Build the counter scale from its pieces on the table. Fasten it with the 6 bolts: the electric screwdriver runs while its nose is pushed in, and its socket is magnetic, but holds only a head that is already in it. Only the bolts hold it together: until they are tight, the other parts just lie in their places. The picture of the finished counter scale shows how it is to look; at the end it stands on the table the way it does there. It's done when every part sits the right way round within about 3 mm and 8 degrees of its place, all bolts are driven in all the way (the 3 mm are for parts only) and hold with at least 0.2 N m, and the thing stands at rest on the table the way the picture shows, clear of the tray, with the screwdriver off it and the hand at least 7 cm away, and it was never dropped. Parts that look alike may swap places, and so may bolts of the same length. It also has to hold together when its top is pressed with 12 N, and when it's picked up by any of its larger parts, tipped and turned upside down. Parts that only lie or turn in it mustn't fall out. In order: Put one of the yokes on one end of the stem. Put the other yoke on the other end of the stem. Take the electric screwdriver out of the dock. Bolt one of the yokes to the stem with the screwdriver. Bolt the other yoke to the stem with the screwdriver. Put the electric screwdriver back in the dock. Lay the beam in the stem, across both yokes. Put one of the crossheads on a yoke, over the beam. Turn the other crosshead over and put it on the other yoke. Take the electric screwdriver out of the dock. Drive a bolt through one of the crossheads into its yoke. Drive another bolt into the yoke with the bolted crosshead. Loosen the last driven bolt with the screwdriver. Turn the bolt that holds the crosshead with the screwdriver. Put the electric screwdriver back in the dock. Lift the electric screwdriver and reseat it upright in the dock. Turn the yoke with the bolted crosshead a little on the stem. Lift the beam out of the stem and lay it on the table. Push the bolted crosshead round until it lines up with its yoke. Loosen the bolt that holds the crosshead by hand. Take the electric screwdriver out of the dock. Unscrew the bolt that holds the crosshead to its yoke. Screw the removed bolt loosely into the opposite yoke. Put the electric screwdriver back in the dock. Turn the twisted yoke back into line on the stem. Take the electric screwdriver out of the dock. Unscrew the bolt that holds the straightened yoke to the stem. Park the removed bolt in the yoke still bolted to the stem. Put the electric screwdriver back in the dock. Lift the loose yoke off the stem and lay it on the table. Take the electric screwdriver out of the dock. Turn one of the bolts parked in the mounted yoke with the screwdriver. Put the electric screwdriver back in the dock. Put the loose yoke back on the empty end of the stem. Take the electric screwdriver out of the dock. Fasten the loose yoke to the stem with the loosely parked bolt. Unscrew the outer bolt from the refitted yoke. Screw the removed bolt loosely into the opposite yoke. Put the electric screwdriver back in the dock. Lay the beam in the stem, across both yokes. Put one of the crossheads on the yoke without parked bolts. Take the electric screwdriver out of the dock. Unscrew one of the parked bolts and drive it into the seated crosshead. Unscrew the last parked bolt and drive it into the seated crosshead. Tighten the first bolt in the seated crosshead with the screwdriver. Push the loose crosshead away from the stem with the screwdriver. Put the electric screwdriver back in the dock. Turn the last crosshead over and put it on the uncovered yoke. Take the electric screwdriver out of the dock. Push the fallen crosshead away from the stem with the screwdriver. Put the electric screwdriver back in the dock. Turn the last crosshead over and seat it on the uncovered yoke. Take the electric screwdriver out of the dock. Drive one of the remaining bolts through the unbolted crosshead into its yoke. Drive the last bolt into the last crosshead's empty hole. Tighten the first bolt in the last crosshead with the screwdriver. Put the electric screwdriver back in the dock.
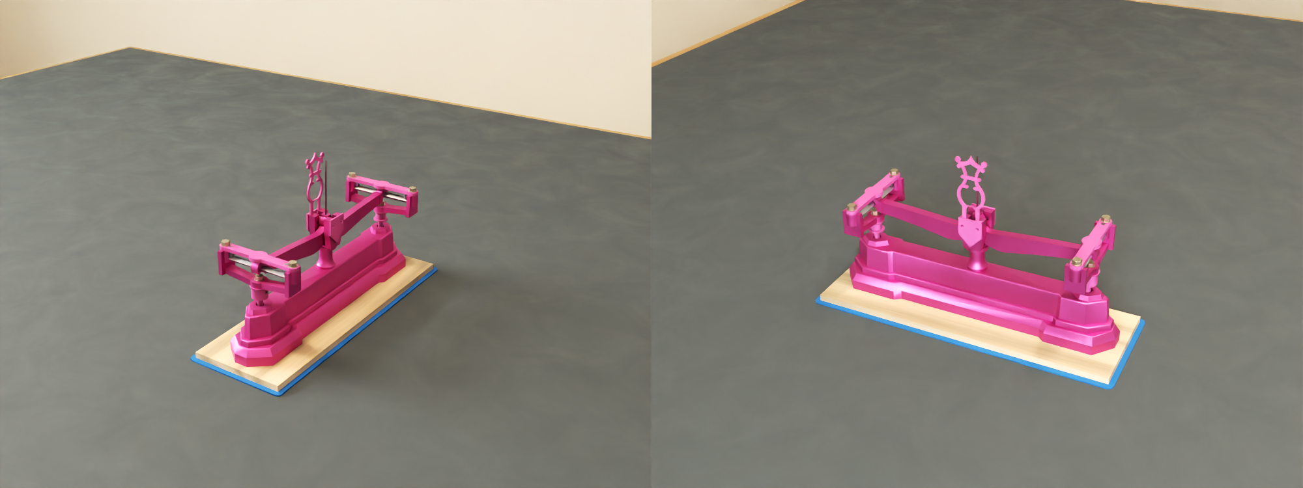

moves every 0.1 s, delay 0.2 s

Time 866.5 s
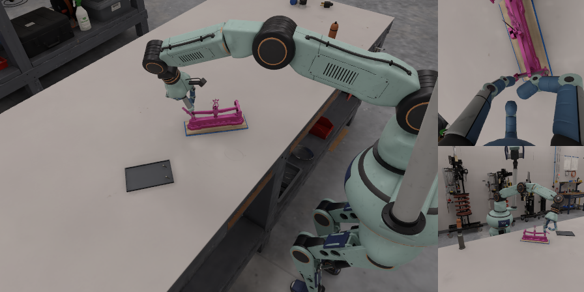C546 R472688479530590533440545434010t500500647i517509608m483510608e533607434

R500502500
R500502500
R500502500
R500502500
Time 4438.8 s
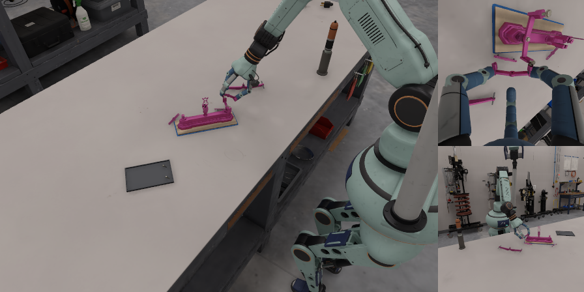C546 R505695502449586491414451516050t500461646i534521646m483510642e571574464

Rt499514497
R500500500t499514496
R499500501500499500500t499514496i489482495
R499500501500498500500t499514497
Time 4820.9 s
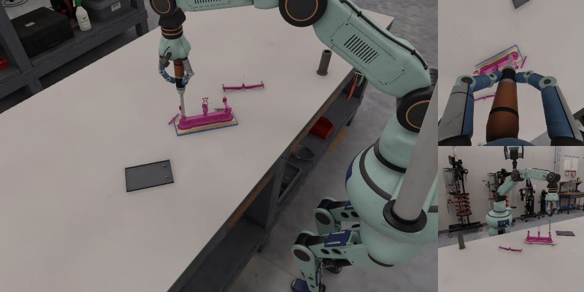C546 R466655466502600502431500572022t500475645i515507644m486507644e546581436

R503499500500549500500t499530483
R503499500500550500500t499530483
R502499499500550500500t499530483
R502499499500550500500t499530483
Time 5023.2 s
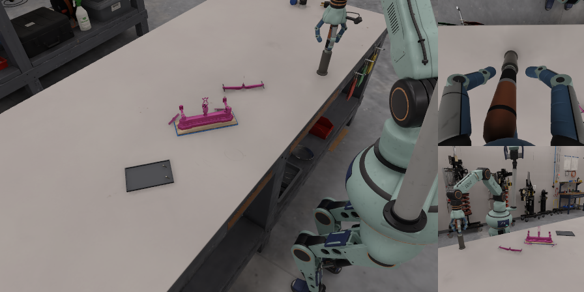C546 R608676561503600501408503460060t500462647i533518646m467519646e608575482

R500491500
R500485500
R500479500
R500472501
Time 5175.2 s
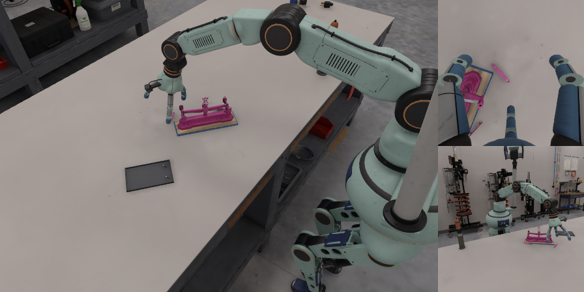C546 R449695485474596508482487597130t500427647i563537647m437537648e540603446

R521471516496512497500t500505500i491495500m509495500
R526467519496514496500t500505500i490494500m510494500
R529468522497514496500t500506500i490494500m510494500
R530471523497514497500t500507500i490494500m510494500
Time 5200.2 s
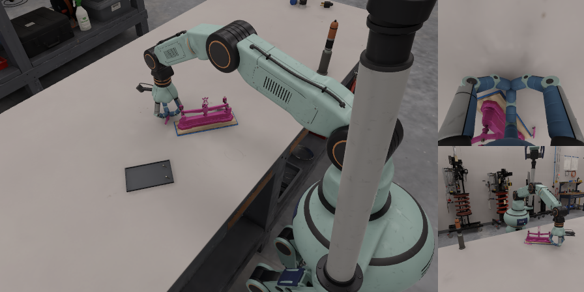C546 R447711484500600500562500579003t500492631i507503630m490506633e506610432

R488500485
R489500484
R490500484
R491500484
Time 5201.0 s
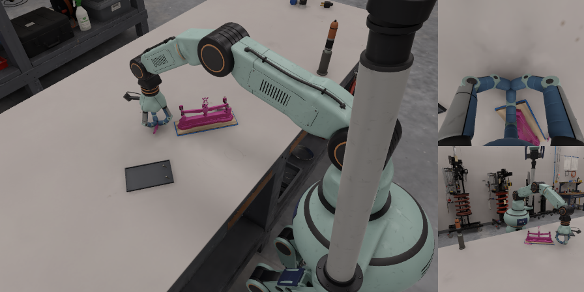C546 R440711472500600500562500579003t500492631i507503630m490506633e502607426

R501500480
R501499480
R504500482
R506500485
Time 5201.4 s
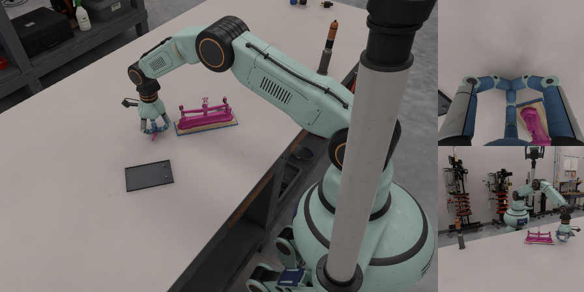C546 R440711462500600500562500579003t500492631i507503630m490506633e501600422

R508500487
R508500489
R507502492
R505503495
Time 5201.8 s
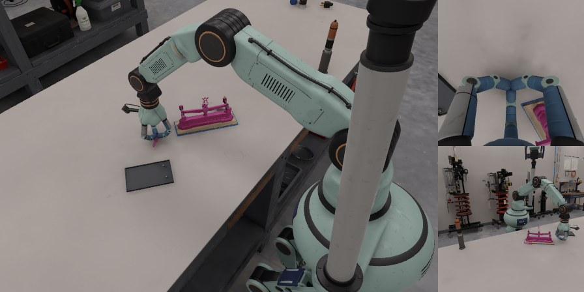C546 R443711455500600500562500579003t500492631i507503630m490506633e502595419

R503504498
R501504500
R500504500
R500503500
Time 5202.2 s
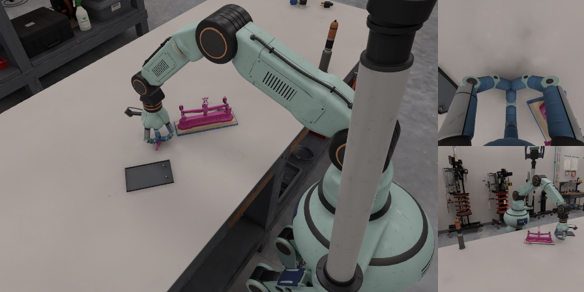C546 R445712453500600500562500579002t500492631i507503630m490506633e502594419

hold
hold
hold
hold
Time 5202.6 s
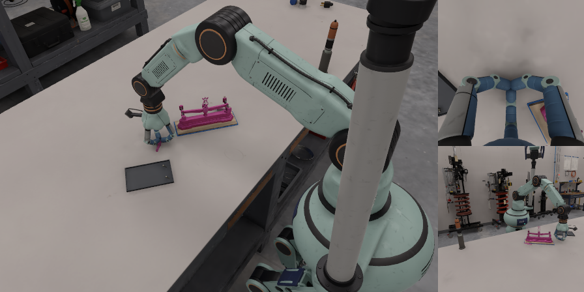C546 R445713453500600500562500579002t500492631i507503630m490506633e501595419

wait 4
Rt500501499m505497496
Rt500499500i500501500m502498497
Rt500495501i504503502m499501499
Rt500494502i506505503m497502500
Rt500494502i506505503
hold
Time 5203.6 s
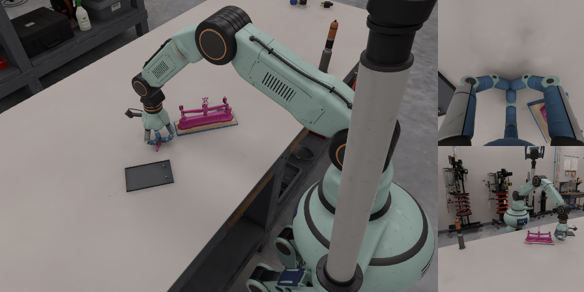C546 R445713453500600500562500579008t500488632i510505631m489507632e502595419

Rt500494500i506503500m495503500
hold
Ri503502500
hold
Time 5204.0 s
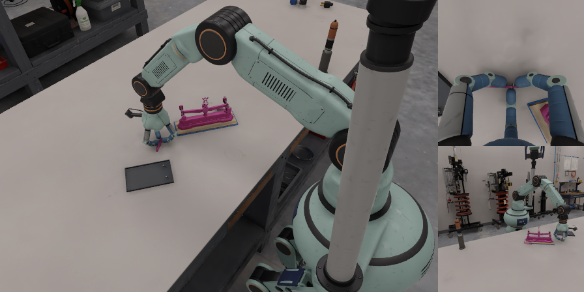C546 R445713453500600500562500579021t500481632i516509632m484509632e501595419

Rt500495500i505503500m495503500
hold
hold
hold
Rt500496500i503502500m497502500
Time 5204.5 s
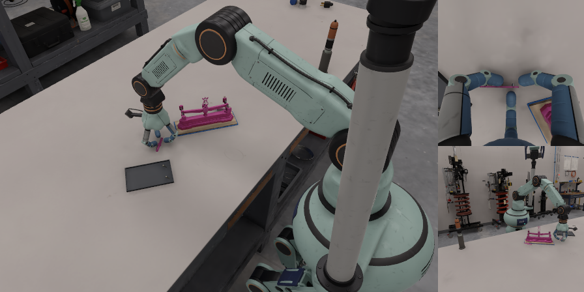C546 R445713453500600500562500579032t500476632i521512632m479512632e502595419

Rt500497500
hold
hold
R500499500
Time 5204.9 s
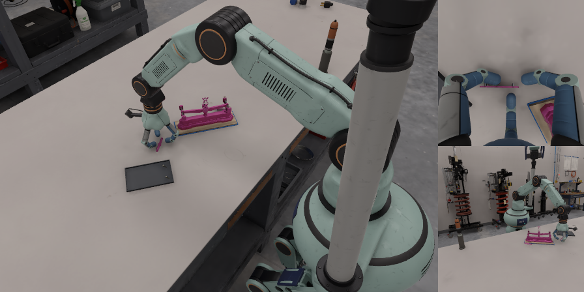C546 R445713453500600500562500579039t500472632i524514632m476514633e502595419

R500498500
R500495500
R500492500
R500489500
R500486500
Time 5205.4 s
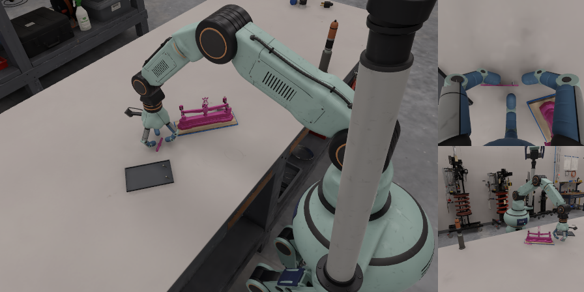C546 R445711454500600500562500579040t500472632i524514632m476514633e502593419

R500482500
R500480500
R500481500
R500485500
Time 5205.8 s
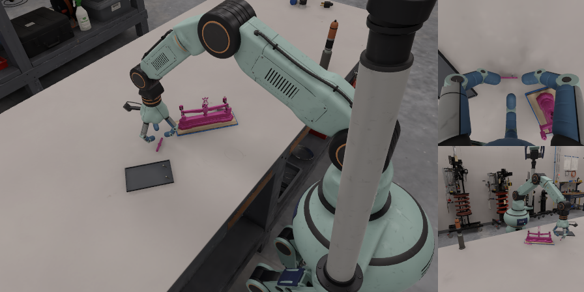C546 R445704454500600500562500579040t500472632i524514632m476514633e504588418

R499489500
R500494500
R500499500
hold
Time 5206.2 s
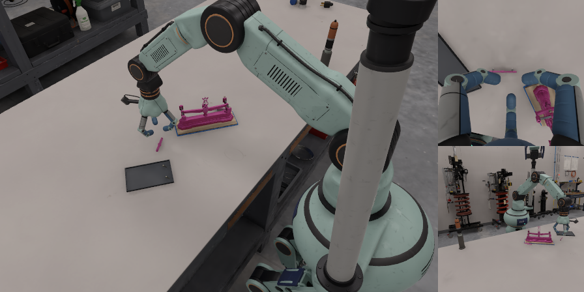C546 R445699453500600500562500579040t500472632i524514632m476514633e505586417

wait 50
R499499500t500502500
R495497497t500504500i497498499m503498499
R490494494t500506498i494496497m507496497
R482490490t500509495i488493493m512492493
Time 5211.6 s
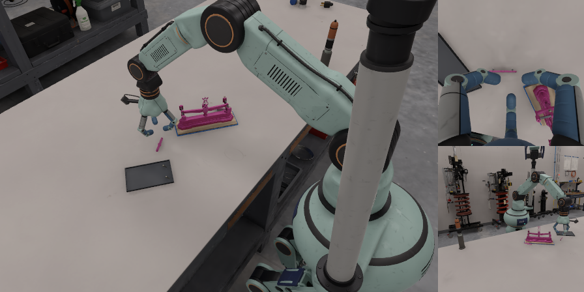C546 R444698453500600499562500579039t500474632i524514632m476514633e505586416

R474487486t500510495i488493493m512492493
R470487484i491495495m509495495
R470489484t500494505i506504506m493504506
R477493488500501501500
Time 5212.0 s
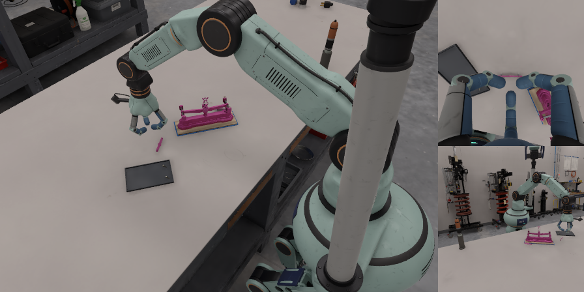C546 R435694448500600500562500579013t500484628i512507626m488506626e501588413

R485497492t500493504
R493499496500500500500
hold
hold
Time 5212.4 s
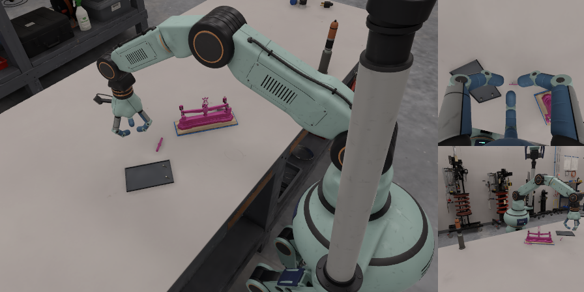C546 R426691444500600500562500578029t500477633i519511632m481511632e498592410

hold
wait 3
B499500500
B492498500
B478493499
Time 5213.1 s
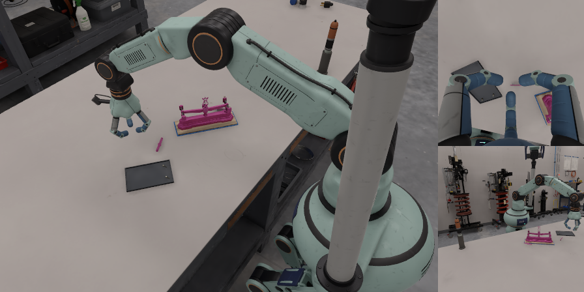C546 R426691443500600500562500578030t500477633i520512632m480511633e498592410

B466490499
B463489499
B471491499
B486496500
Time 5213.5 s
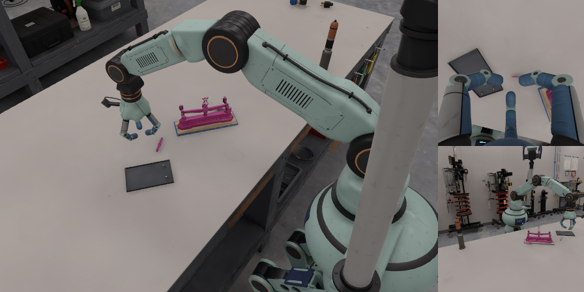C546 R439691439500600500562500578030t500477633i520512632m480511633e510592406

B498495500
B503488500
B502480500
B500477500
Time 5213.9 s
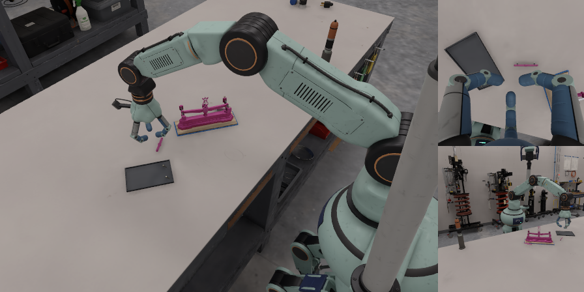C546 R443691440501600500562500578030t500477633i520512632m480511633e515592407

B500478500
B500485500
B500494500
hold
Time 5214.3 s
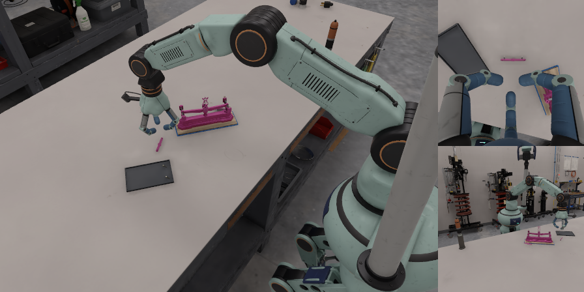C546 R449691448500600500562500578030t500477633i520512632m480511633e520592414

hold
hold
hold
hold
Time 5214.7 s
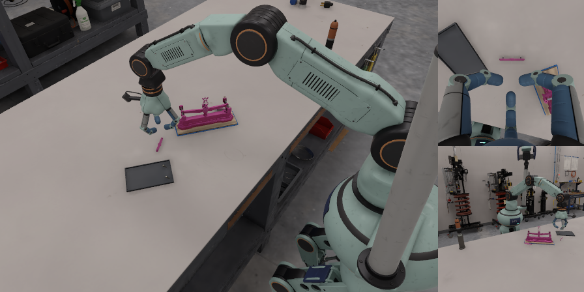C546 R449691447500600500562500578030t500477633i520512632m480511633e520592414

hold
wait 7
R501503500
R502507500
R503511500
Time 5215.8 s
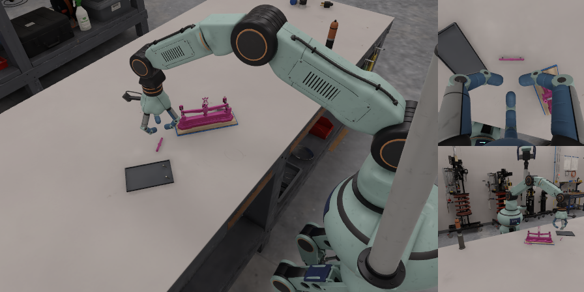C546 R449691447500600500562500578030t500477633i520512632m480511633e520592414

R504514500
R504513500
R502510500
R501506500
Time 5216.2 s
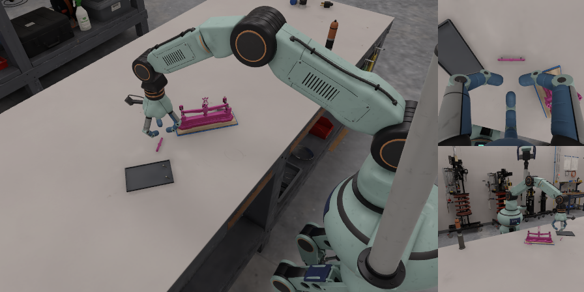C546 R450696447500600500562500578030t500477633i520512632m480511633e520593415

hold
hold
hold
hold
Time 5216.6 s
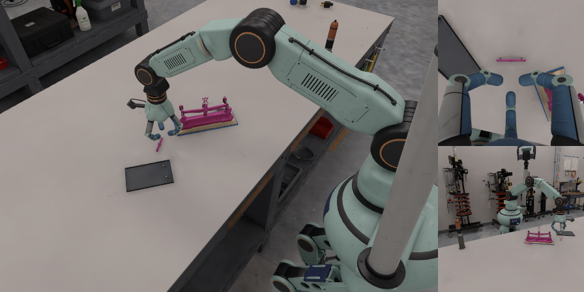C546 R451698447500600500562500578030t500477633i520512632m480511633e520594415

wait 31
R499501500
R497505501
R493509501
R488514502
R484519503
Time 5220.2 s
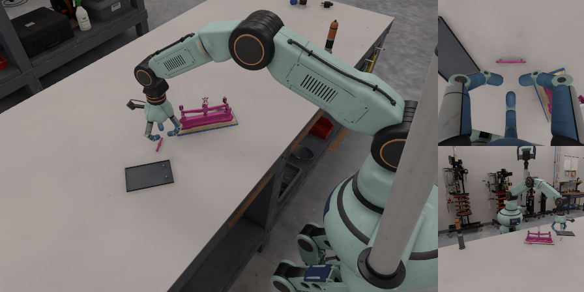C546 R449700448500600500562500578030t500477633i520512632m480511633e519597415

R485520503
R488519503
R491515502
R494511501
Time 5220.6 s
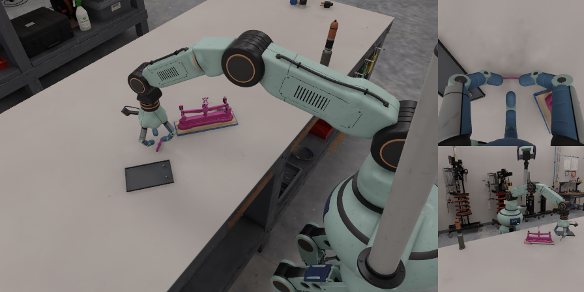C546 R444708449501600500562500578030t500477633i520512632m480511633e516607416

R495506500
R495503500
R494500501
R494500501
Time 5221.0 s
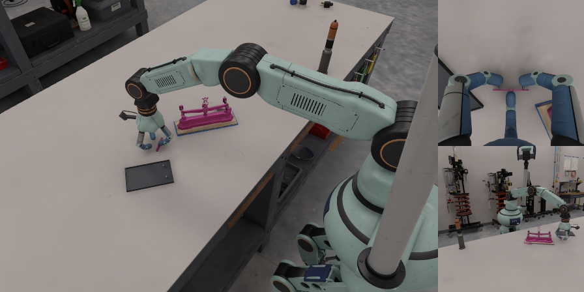C546 R441712449501600500562500578030t500477633i520512632m480511633e514615416

R495498501
R496495501
R498491501
R499488500
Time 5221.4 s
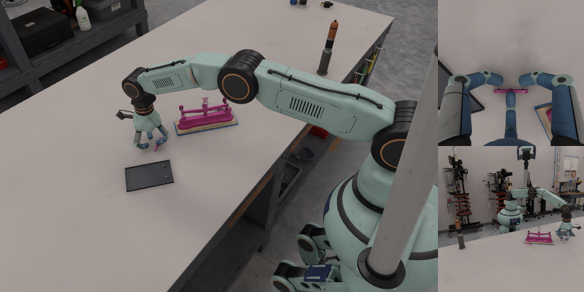C546 R438711449500600500562500578030t500477633i520512632m480511633e513619416

R500488500
R500490501
R499494501
hold
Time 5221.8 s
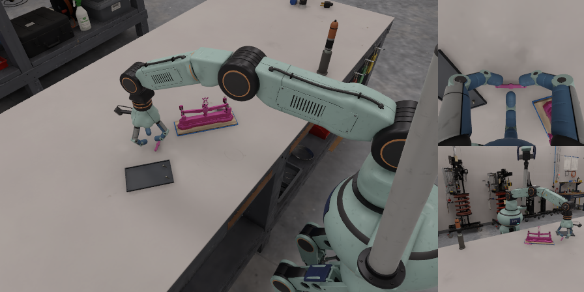C546 R438706450500600500562500578030t500477633i520512632m480511633e513616416

hold
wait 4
R501499500t500502500i499499500m502499500
R503497500500497500500t500504499i498498499m503499499
R506495500500493500500t500506498i495497497m506497497
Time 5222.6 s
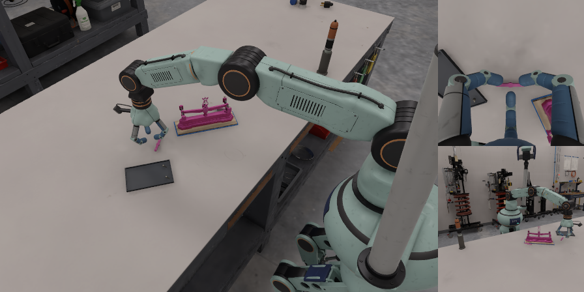C546 R438705450500600500562500578030t500477633i520512632m480511633e513617416

R512492500500486500500t500508496i491495494m509495494
R518489501500479500500t500508496i490494494m510494494
R520488501500476500500t500504499i494497498m505497498
R520489500500476500500t500495503i505503505m494503505
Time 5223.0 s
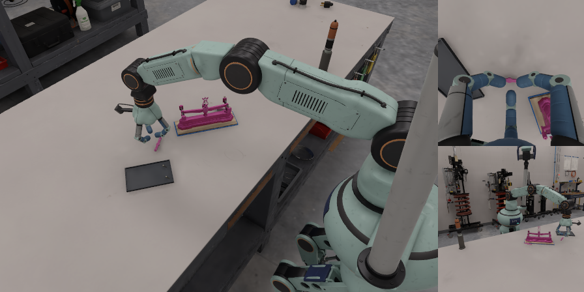C546 R442703450500600500549500587013t500485630i513507628m488507629e516606416

R516492500500481500500t500493504
R511496501500488500500
R506498501500493500500
hold
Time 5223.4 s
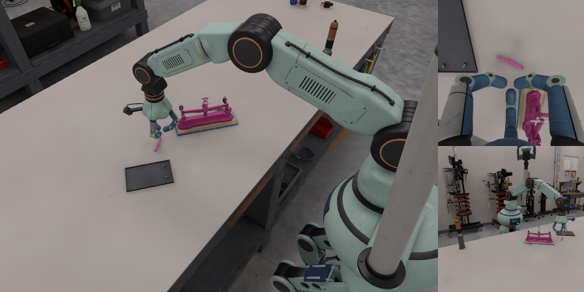C546 R450699450499600500519500598019t500482632i515509632m485508632e520596416

R500500500
hold
hold
hold
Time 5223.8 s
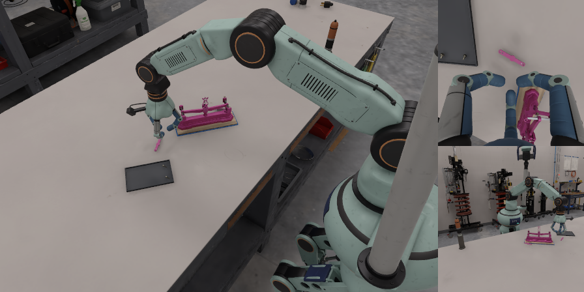C546 R450698450500600500515500599022t500481633i516509632m484509632e520595416

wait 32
R498503498
R495507495
R492512491
R489515489
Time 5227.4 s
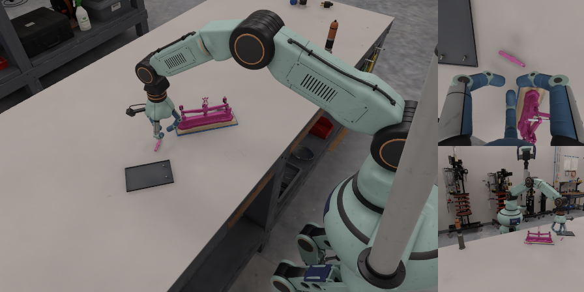C546 R449700449500600500515500599022t500481633i516509632m484509632e519597416

R488516488
R489517488
R491516490
R493513492500500500500
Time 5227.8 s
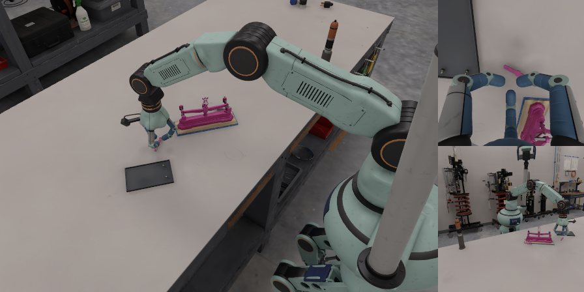C546 R445706445500600500515500599022t500481633i516509632m484509632e517602414

R496509495
R499507498
R500506500
R500506501
